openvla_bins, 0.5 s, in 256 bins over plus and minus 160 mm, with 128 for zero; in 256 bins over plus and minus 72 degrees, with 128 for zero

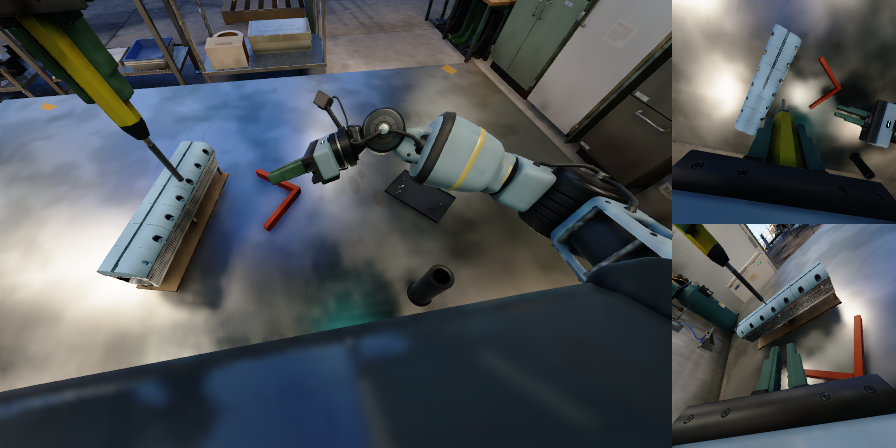R -113 -92 431, -93 30 23, 2 -55 84, 10. L -280 -163 269, 1 52 85, 99 -15 7, 30. Base. Camera 1205, 0 -52 -85

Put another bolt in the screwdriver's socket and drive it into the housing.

189 135 142 72 178 140 23 101 137 134 128 128 128 1 128 128 128
